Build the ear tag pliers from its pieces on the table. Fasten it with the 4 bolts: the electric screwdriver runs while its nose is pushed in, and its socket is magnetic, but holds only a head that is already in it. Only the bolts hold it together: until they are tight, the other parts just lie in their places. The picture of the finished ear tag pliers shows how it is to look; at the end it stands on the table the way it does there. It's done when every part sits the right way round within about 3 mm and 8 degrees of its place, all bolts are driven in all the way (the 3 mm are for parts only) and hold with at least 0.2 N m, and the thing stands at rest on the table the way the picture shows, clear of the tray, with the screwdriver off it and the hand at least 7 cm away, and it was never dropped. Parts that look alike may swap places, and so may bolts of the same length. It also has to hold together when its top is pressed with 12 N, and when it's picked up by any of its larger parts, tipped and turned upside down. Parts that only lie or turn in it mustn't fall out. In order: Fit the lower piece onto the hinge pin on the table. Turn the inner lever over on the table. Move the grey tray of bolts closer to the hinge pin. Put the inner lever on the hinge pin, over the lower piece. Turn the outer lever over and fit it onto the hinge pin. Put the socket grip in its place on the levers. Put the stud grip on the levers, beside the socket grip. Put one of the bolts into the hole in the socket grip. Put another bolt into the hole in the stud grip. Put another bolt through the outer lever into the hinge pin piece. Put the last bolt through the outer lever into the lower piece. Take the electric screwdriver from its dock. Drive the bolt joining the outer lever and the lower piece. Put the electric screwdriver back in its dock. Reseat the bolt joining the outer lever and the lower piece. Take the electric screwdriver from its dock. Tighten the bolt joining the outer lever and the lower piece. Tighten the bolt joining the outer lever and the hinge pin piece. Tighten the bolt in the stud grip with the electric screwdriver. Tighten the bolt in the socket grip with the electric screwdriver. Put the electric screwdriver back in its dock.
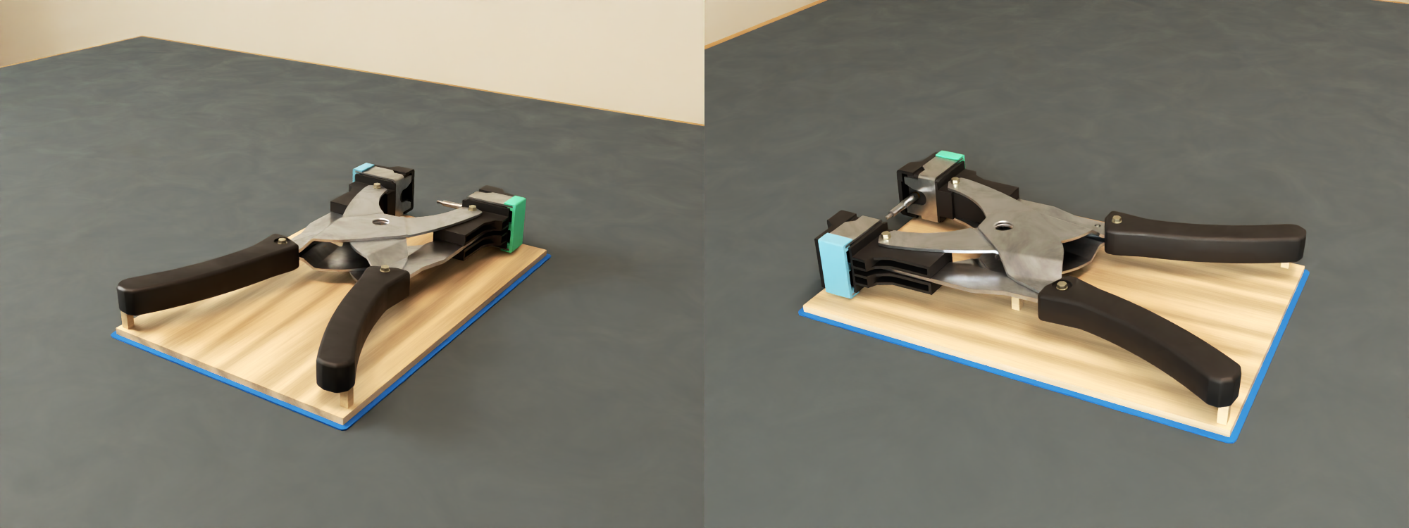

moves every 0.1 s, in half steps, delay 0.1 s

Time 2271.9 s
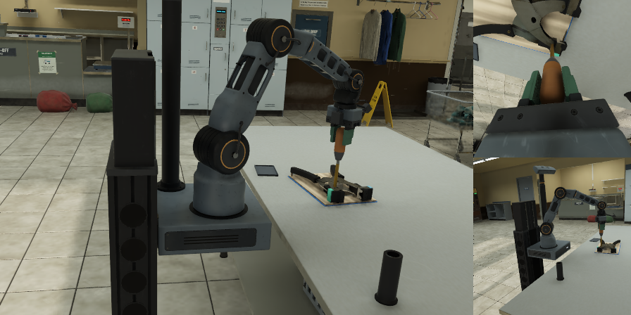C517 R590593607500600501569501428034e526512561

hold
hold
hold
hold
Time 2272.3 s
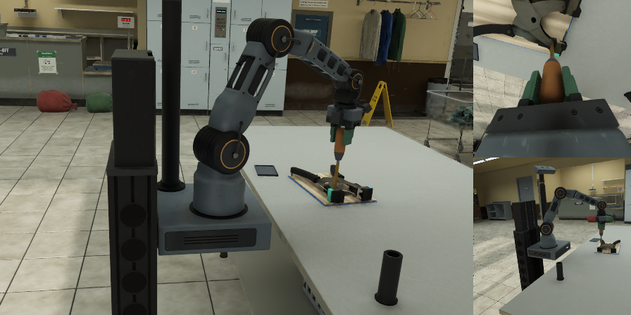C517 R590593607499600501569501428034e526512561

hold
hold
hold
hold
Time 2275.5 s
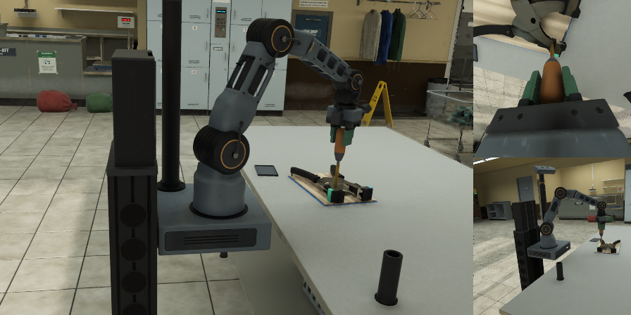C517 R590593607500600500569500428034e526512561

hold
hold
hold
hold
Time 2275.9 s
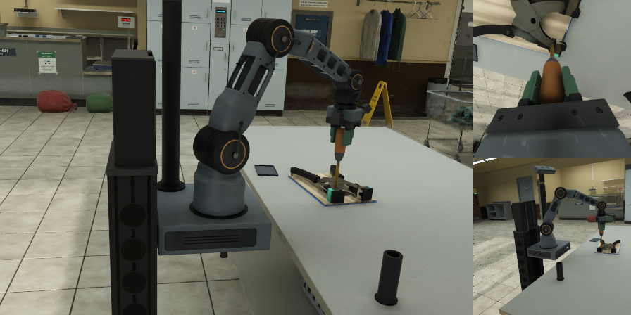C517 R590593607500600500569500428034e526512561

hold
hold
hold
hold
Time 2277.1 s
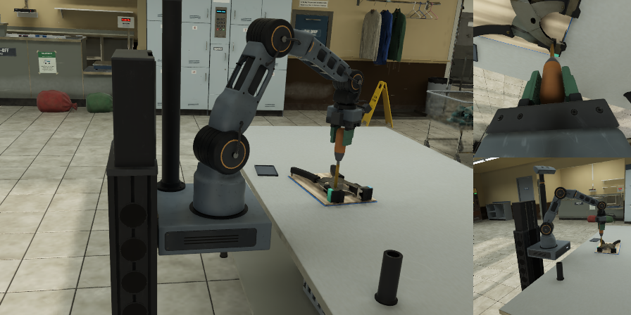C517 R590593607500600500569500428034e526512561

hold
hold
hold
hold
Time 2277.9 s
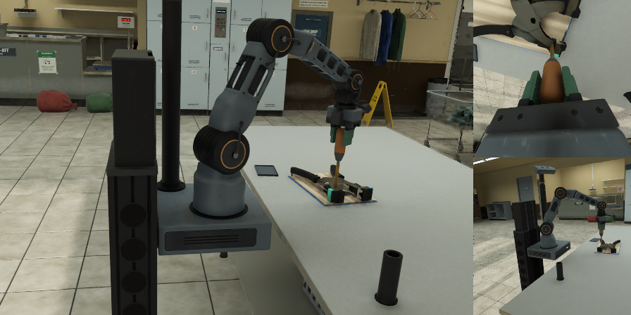C517 R590593607500600500569500428034e526512561

hold
hold
hold
hold
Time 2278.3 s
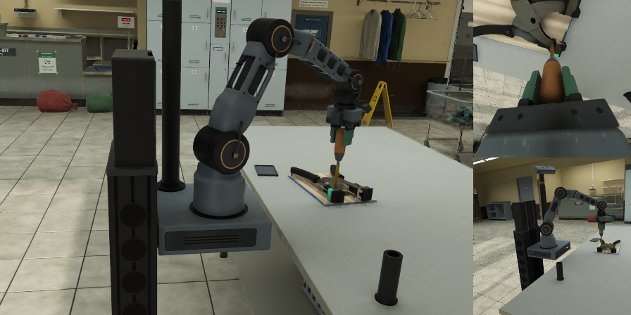C517 R590593607500600500569500428034e526512561

hold
hold
hold
hold
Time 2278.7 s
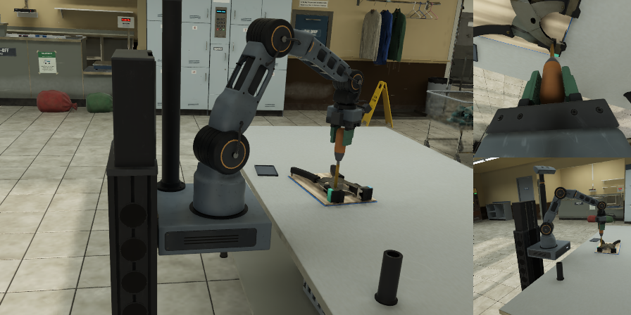C517 R590593607500600500569500428034e526512561

hold
hold
hold
hold
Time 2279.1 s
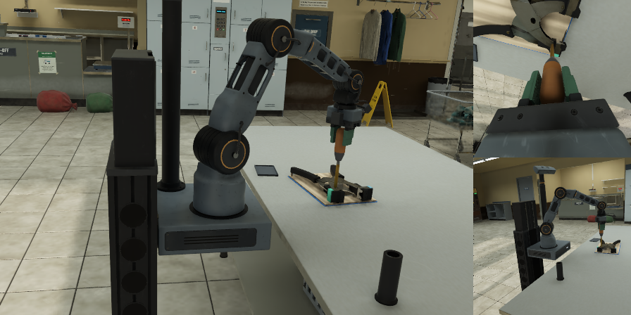C517 R590593607500600500569500428034e526512561

hold
hold
hold
hold
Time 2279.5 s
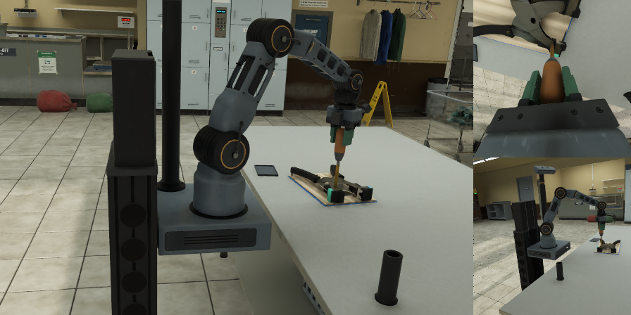C517 R590593607500600500569500428034e526512561

hold
hold
hold
hold
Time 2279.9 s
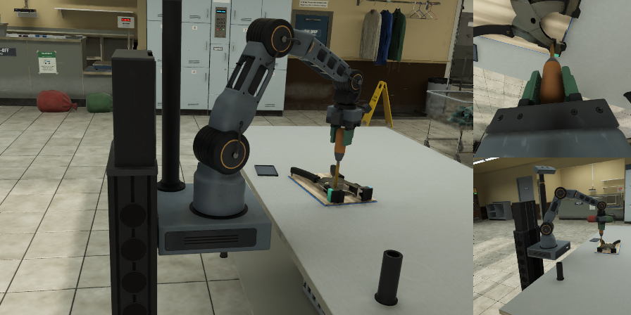C517 R590593607500600500569500428034e526512561

hold
hold
hold
hold
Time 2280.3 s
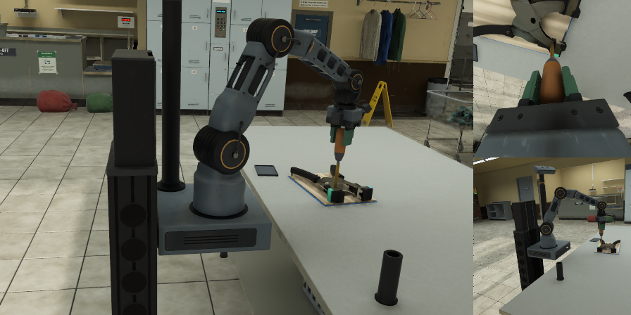C517 R590593607500600500569500428034e526512561

hold
hold
hold
hold
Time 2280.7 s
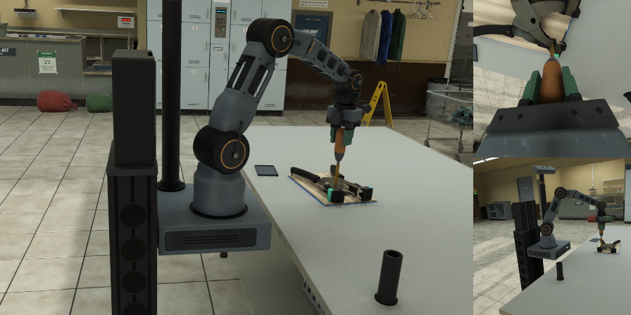C517 R590593607500600500569500428034e526512561

hold
hold
hold
hold
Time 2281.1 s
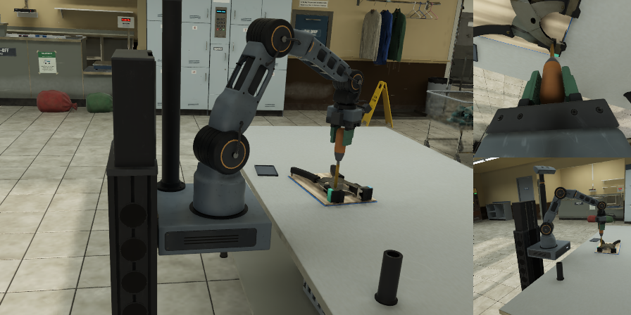C517 R590593607500600500569500428034e526512561

hold
hold
hold
hold
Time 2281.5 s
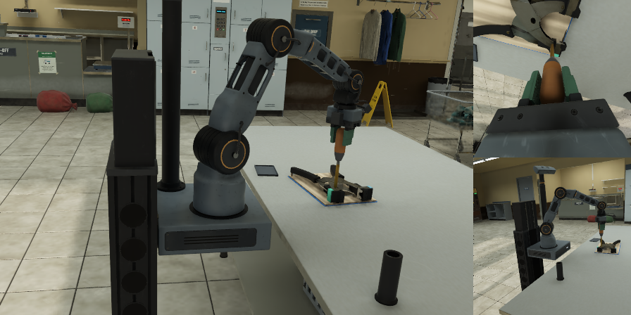C517 R590593607500600500569500428034e526512561

hold
hold
hold
hold
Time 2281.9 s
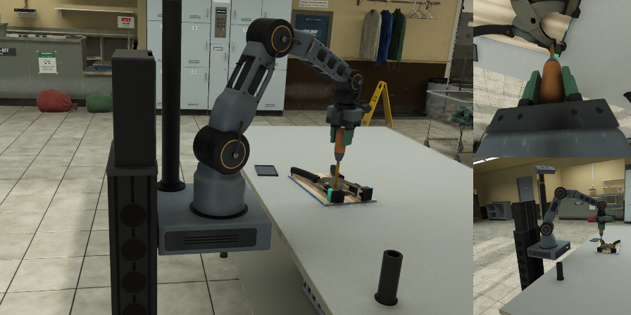C517 R590593607500600500569500428034e526512561

hold
hold
hold
hold
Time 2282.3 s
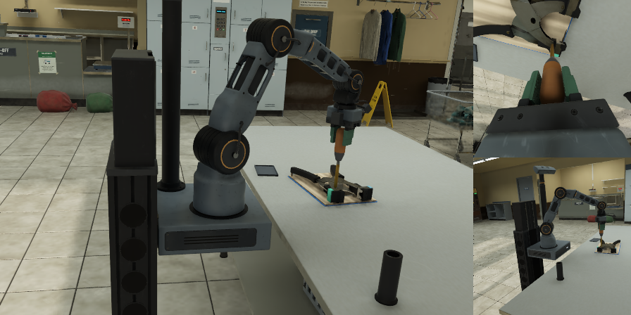C517 R590593607500600500569500428034e526512561

hold
hold
hold
hold
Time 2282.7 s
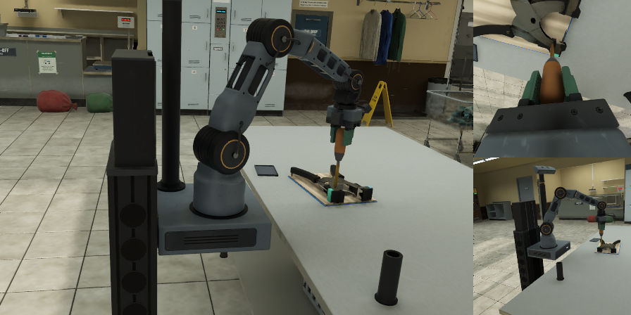C517 R590593607500600500569500428034e526512561

hold
hold
hold
hold
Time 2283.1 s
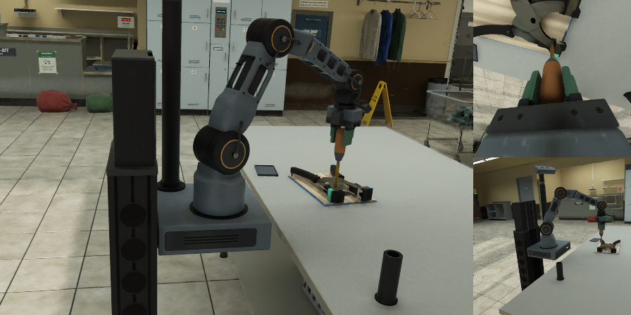C517 R590593607500600500569500428034e526512561

hold
hold
hold
hold
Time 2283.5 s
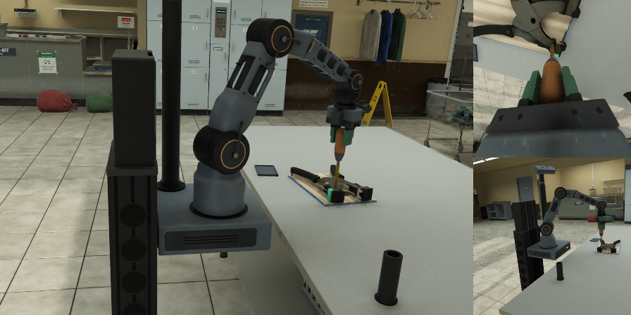C517 R590593607500600500569500428034e526512561

hold
hold
hold
hold
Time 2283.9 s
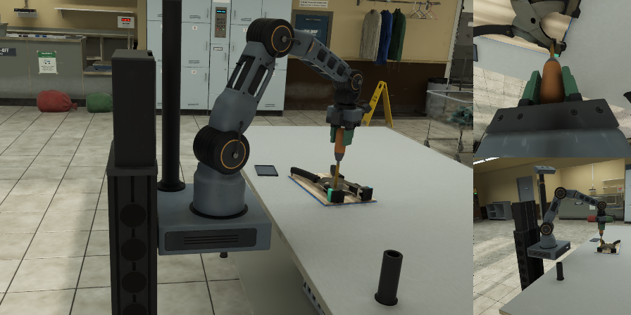C517 R590593607500600500569500428034e526512561

hold
hold
hold
hold
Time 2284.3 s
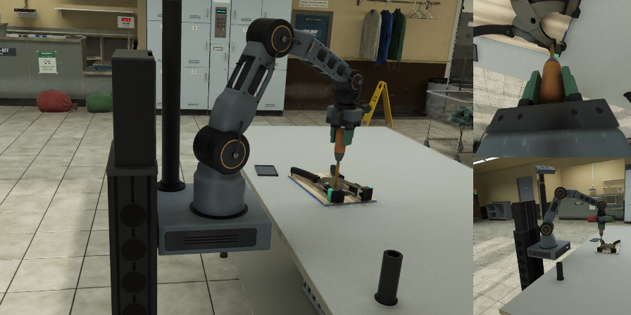C517 R590593607500600500569500428034e526512561

hold
hold
hold
hold
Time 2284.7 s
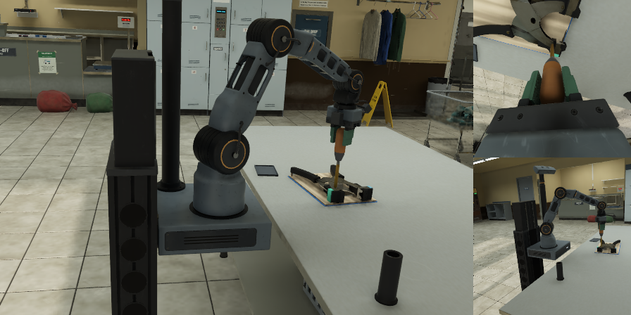C517 R590593607500600500569500428034e526512561

hold
hold
hold
hold
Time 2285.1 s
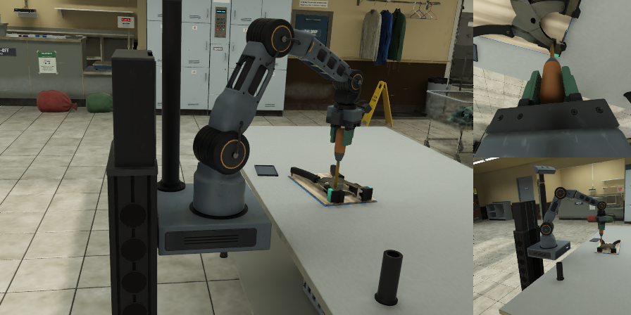C517 R590593607500600500569500428034e526512561

hold
hold
hold
hold
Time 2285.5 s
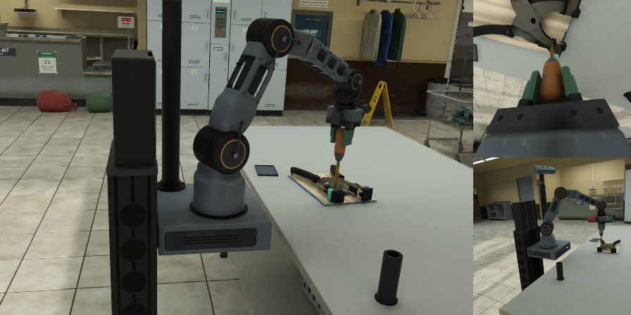C517 R590593607500600500569500428034e526512561

hold
hold
hold
hold
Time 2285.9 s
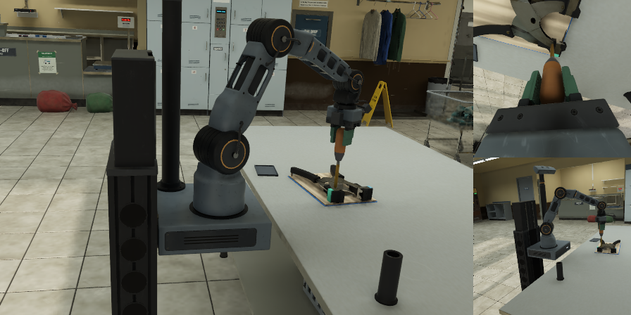C517 R590593607500600500569500428034e526512561

hold
hold
hold
hold
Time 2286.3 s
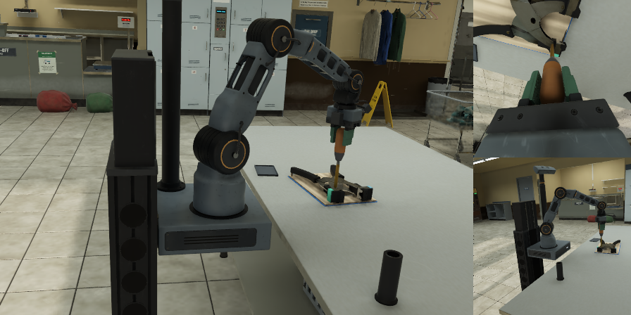C517 R590593607500600500569500428034e526512561

hold
hold
hold
hold
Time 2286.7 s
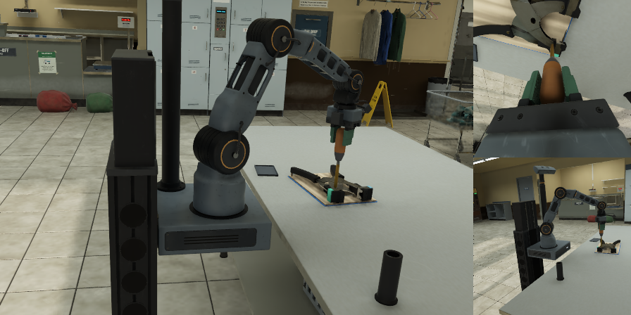C517 R590593607500600500569500428034e526512561

hold
hold
hold
hold
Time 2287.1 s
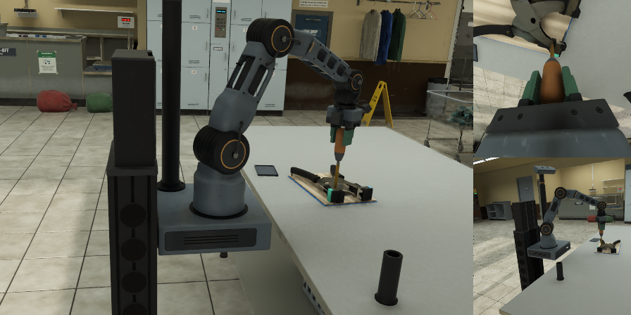C517 R590593607500600500569500428034e526512561

hold
hold
hold
hold
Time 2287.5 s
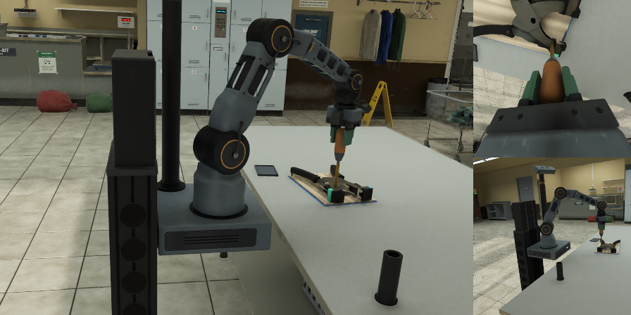C517 R590593607500600500569500428034e526512561

hold
hold
hold
hold
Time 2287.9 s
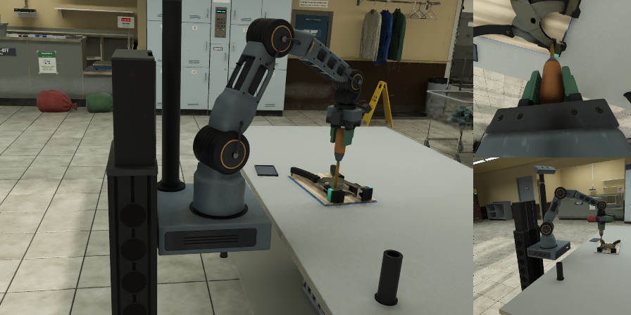C517 R590593607500600500569500428034e526512561

hold
hold
hold
hold
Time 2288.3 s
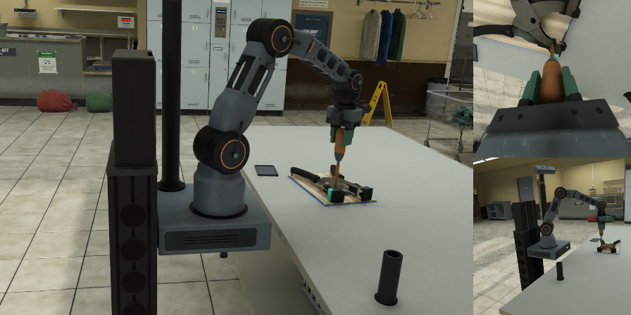C517 R590593607500600500569500428034e526512561

hold
hold
hold
hold
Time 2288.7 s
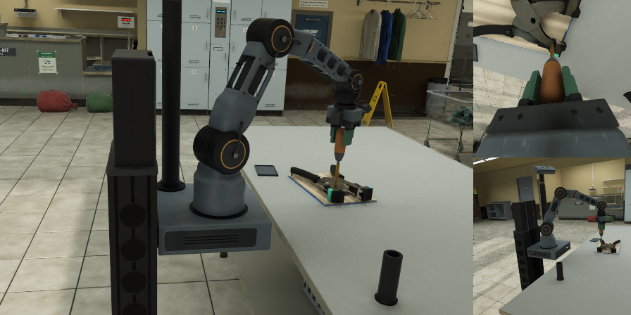C517 R590593607500600500569500428034e526512561

hold
hold
hold
hold
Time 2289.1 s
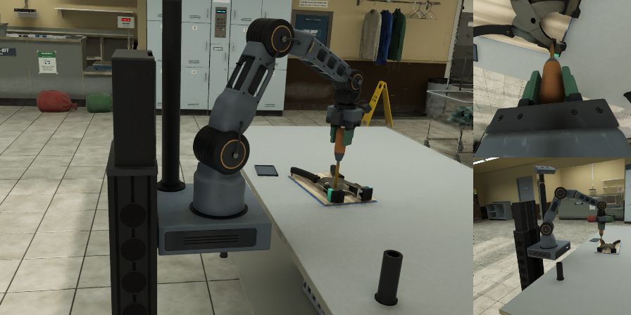C517 R590593607500600500569500428034e526512561

hold
hold
hold
hold
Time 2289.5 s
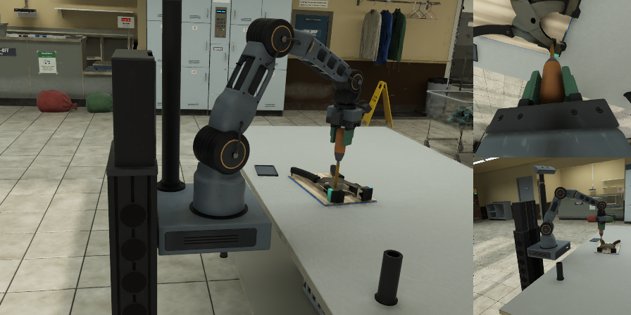C517 R590593607500600500569500428034e526512561

hold
hold
hold
hold
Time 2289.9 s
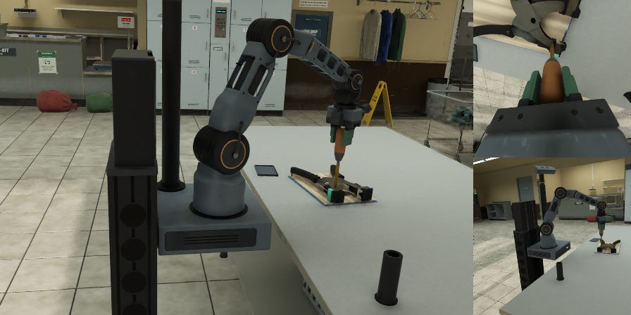C517 R590593607500600500569500428034e526512561

hold
hold
hold
hold
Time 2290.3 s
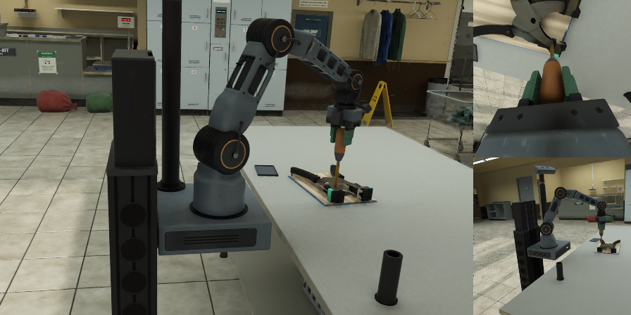C517 R590593607500600500569500428034e526512561

hold
hold
hold
hold
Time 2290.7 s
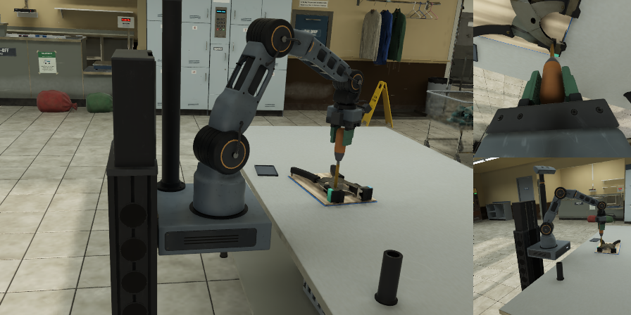C517 R590593607500600500569500428034e526512561

hold
hold
hold
hold
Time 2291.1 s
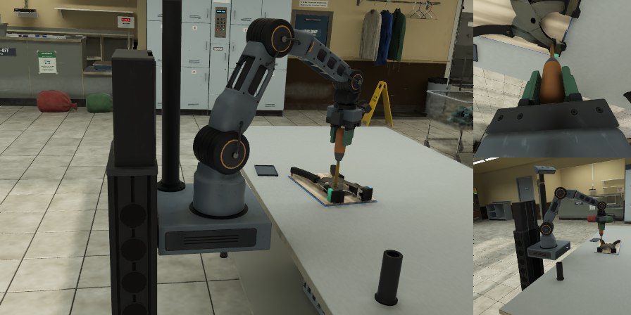C517 R590593607500600500569500428034e526512561

hold
hold
hold
hold
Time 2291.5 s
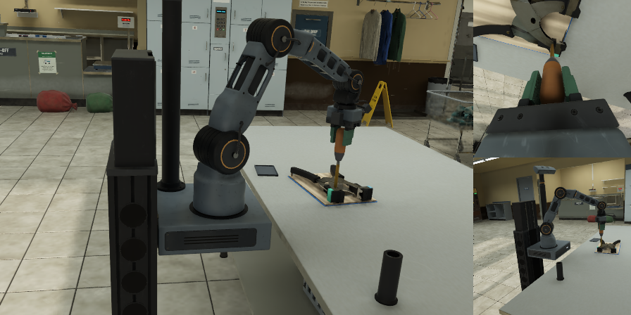C517 R590593607500600500569500428034e526512561

hold
hold
hold
hold
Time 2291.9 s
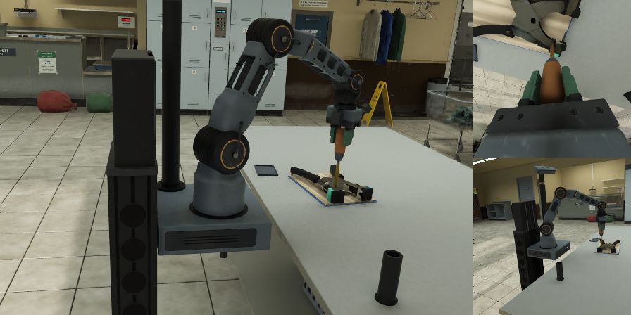C517 R590593607500600500569500428034e526512561

hold
hold
hold
hold
